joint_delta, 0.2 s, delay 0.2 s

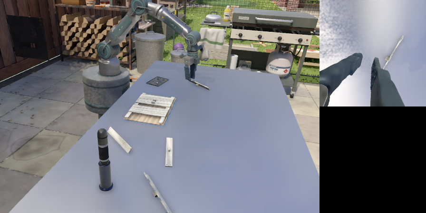R joints 12 35 85 8 59 12, 643 -98 83, 5 12 -99, 47 88 13, 28. Torso joints 6. Base. Camera 833 -1678 668, -21 86 -45, 97 26 4

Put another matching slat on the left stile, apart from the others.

R409560416432530704500 B500500500
